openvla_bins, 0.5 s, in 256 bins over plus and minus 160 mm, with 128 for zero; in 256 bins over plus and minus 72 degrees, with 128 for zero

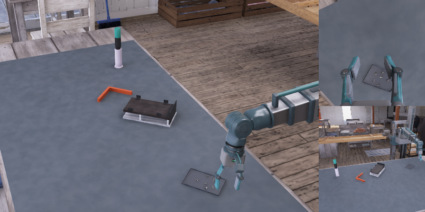R 232 270 1427, -10 92 37, -99 -6 -13, 56. Base. Camera 1097, 2 -84 -54

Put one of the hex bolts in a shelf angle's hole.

122 114 210 69 146 150 90 128 128 128
